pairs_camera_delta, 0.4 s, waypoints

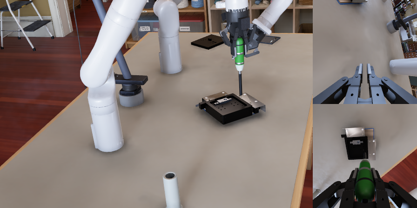R 284 -190 1655, 12 90 42, 93 -25 27, 31. L 349 -206 2069, -62 78 5, -78 -63 4, 10. Camera 851, -12 -89 -44

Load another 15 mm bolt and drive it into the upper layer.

R: position x=+4 y=+18 z=+1 rotation rx=+0.1 ry=+1.3 rz=+0.6 grip=-30 | L: position x=+23 y=-34 z=+57 rotation rx=+15.9 ry=-19.2 rz=-7.4
